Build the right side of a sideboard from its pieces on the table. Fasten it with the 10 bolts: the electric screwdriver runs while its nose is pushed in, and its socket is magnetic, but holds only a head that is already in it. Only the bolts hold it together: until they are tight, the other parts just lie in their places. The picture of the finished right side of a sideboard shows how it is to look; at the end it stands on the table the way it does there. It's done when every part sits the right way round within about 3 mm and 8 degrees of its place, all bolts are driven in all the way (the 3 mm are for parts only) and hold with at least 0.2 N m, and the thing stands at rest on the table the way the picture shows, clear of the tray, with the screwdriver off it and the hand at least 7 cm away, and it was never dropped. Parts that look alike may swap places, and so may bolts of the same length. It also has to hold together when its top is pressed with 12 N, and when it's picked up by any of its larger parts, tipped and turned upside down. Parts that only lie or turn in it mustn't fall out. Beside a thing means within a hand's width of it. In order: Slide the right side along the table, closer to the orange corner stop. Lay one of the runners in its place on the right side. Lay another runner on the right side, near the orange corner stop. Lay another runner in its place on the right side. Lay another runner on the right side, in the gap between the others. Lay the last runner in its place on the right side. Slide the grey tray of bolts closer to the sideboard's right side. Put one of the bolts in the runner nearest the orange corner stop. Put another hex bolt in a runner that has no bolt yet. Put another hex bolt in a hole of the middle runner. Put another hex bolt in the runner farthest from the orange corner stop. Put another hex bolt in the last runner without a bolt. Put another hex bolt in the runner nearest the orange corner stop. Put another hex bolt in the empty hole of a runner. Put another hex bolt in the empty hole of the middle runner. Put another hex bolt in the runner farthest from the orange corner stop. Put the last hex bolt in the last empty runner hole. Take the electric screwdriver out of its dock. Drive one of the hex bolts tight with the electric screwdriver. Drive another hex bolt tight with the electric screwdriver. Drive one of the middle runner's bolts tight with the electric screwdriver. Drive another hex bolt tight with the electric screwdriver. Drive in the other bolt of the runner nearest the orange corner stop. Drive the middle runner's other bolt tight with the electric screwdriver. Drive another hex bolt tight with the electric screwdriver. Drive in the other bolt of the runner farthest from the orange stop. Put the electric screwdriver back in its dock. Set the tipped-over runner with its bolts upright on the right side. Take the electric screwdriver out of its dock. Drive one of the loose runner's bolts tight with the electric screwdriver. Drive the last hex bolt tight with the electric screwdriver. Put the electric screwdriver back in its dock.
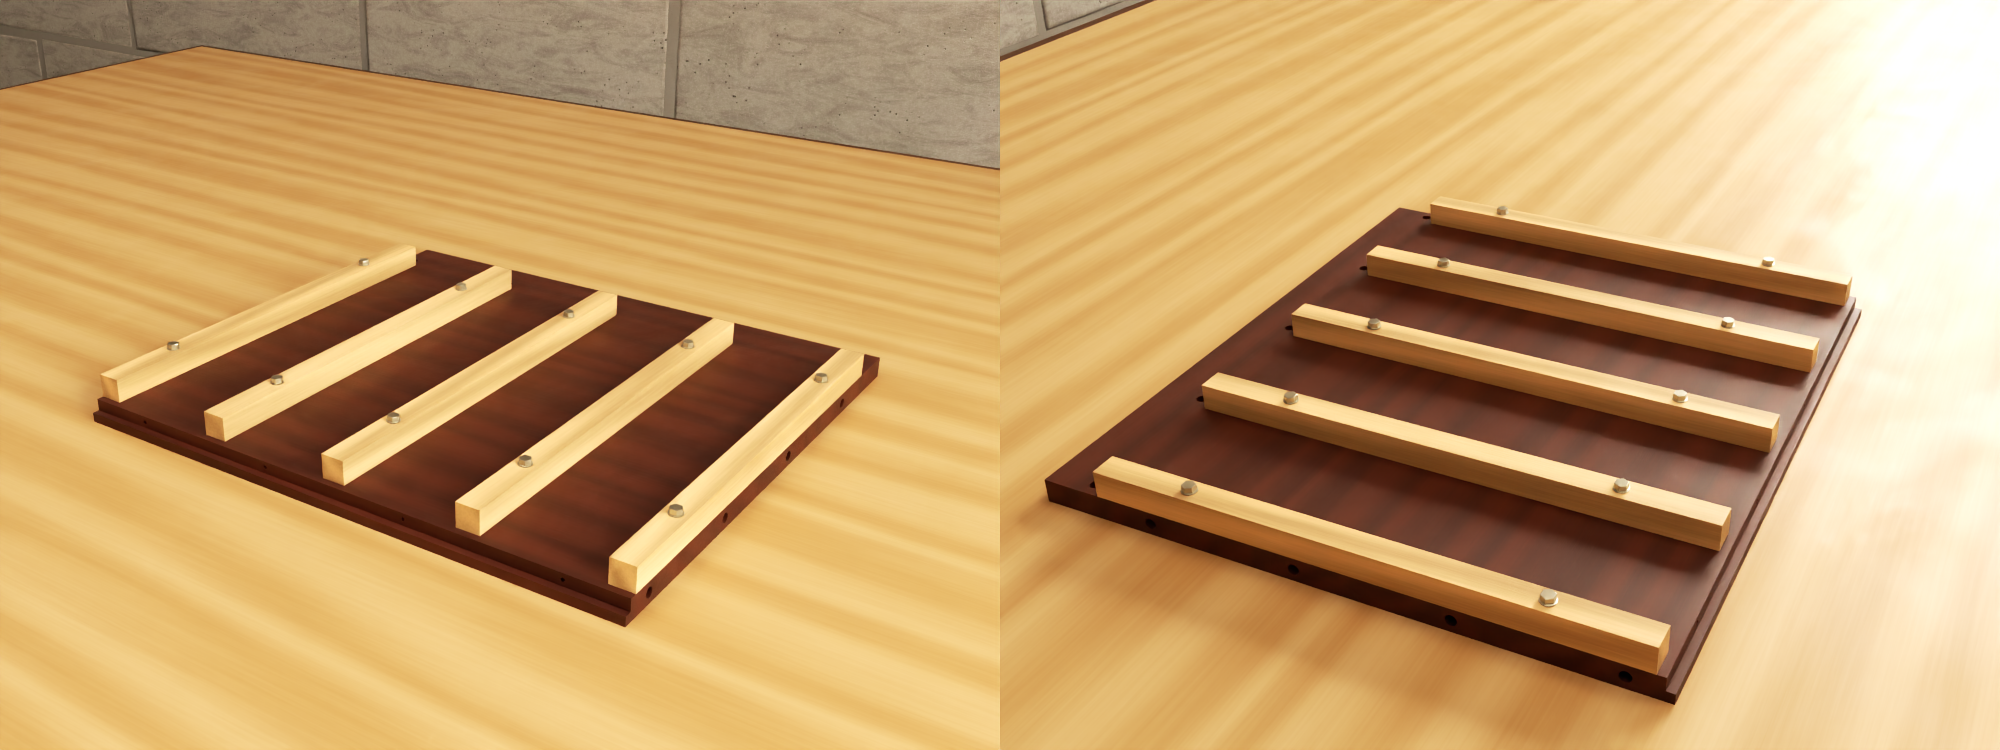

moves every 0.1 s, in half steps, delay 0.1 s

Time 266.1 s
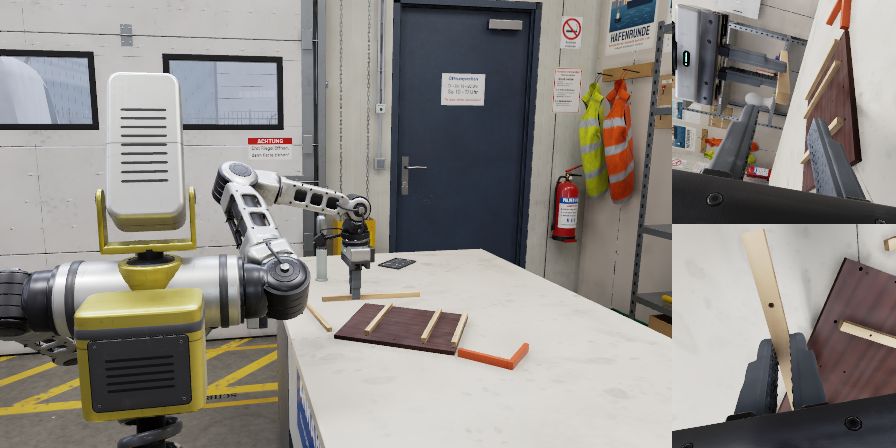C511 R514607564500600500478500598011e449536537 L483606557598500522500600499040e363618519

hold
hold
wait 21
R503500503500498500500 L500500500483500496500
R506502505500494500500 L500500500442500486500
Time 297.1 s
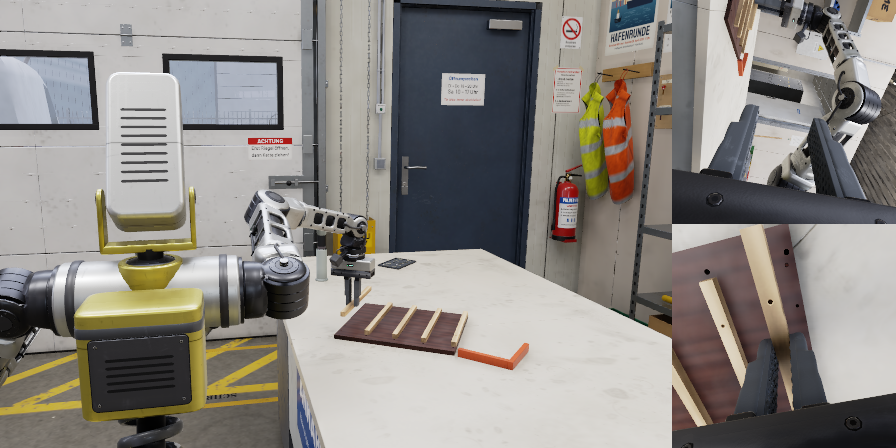C511 R513624601500600500405500532011e464552551 L393598552598500522500400500040e331634478

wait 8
R499502502e506496499
R498508506
R497518513
R495528522
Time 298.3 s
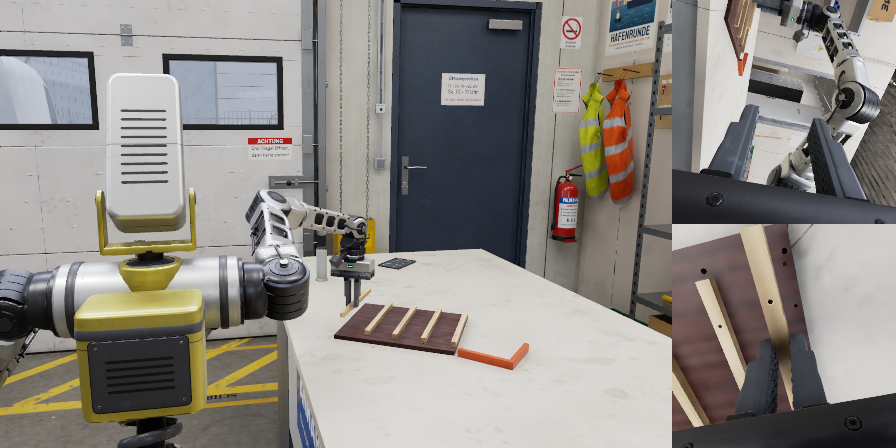C511 R513625602500600500405500532011e465552551 L393598552598500522500400500040e331635479

R493536528
R493538528
R495534522
R497526513
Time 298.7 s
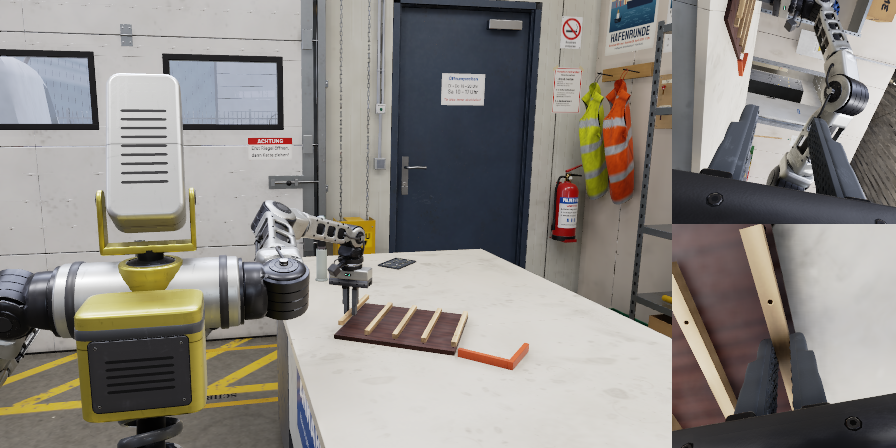C511 R512633608500600500405500532011e467559554 L393598552598500522500400500040e331634479

R499518507
R500512503
R500508500
R500504500
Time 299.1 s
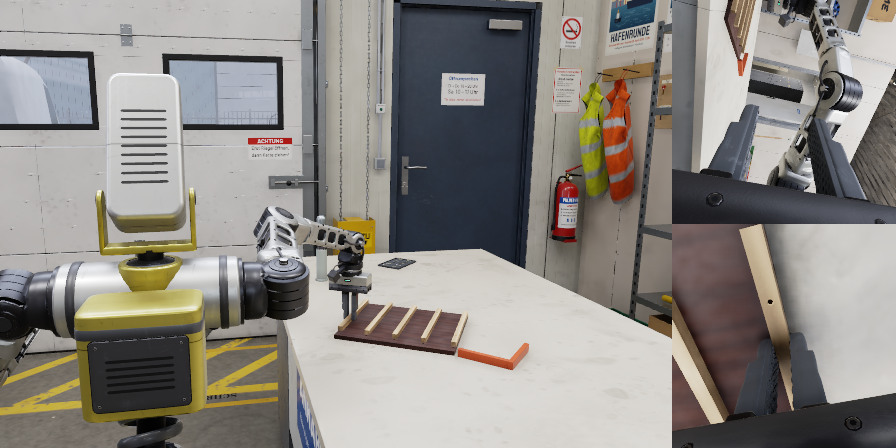C511 R512637609500600500405500532012e469562555 L393598552598500522500400500040e331634479

R500504500
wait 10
R500504500500502500500
R501504498
hold
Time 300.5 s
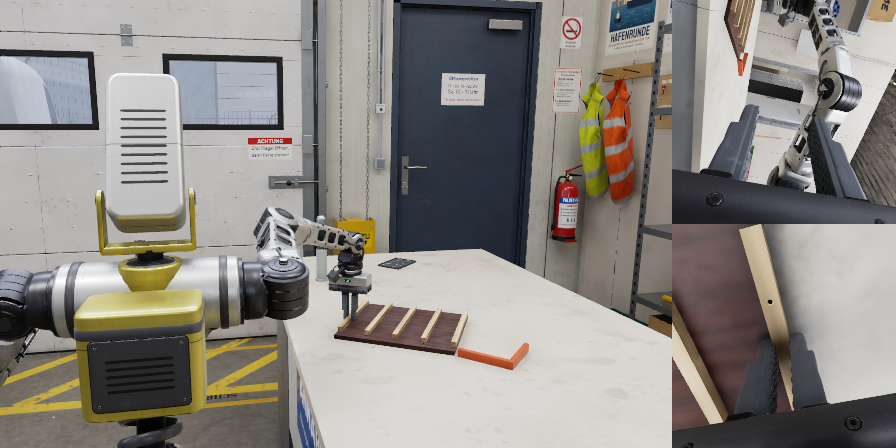C511 R512637609500600500406500533011e469562555 L393598552598500522500400500040e331634479

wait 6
R501504498500500500523
hold
hold
hold
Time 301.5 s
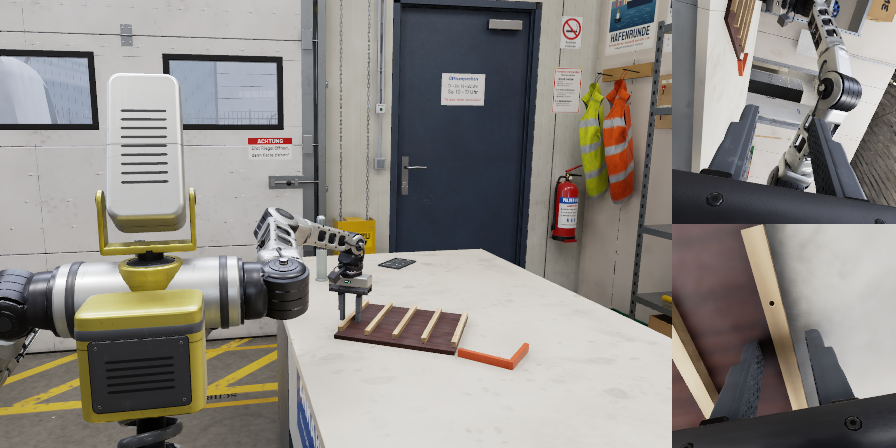C511 R512638609500600500406500533034e469563555 L393598552598500522500400500040e331634479

hold
R499492502
R500482500
R500466497e501476496
R499450494500500500503
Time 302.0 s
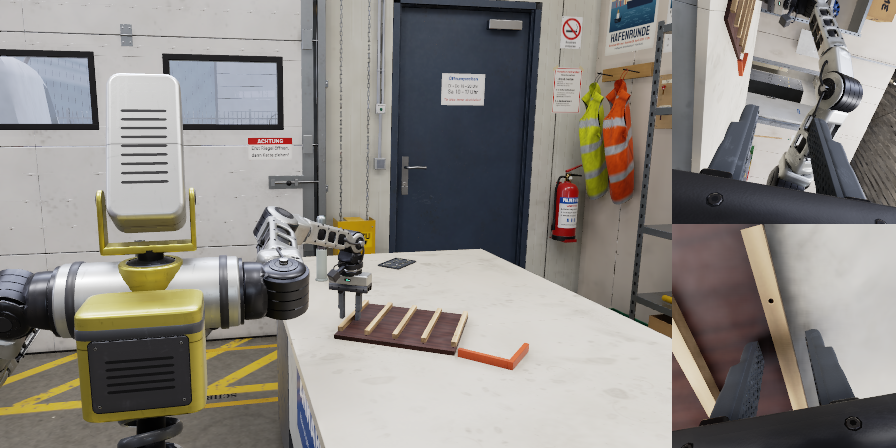C511 R512636609500600500406500533034e468562555 L393598552598500522500400500040e331634479

R498438493 L500500500
R496438492500500500507
R496452492
R497468495
